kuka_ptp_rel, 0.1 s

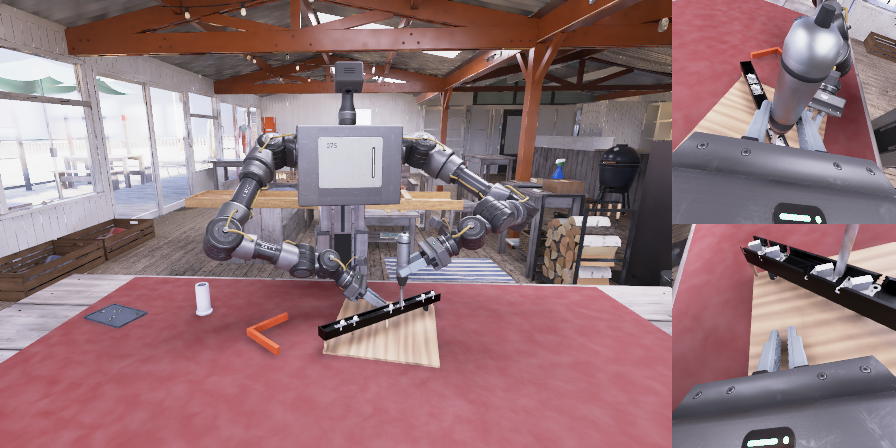R joints 52 25 -110 113 1 -32 -126, 350 65 21, 21 79 -58, 97 -26 0, 11. L joints 46 45 -54 111 -55 14 -131, 441 97 168, -7 -88 -47, -100 8 0, 35. Torso joints 742. Base. Camera 1359 -188 527, -96 11 -24, 11 99 0

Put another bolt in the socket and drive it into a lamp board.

R: PTP_REL {A1 -0.06, A2 0.01, A3 -0.02, A4 -0.06, A5 0.06, A6 0.06, A7 -0.07}
L: GRIP(0.5)
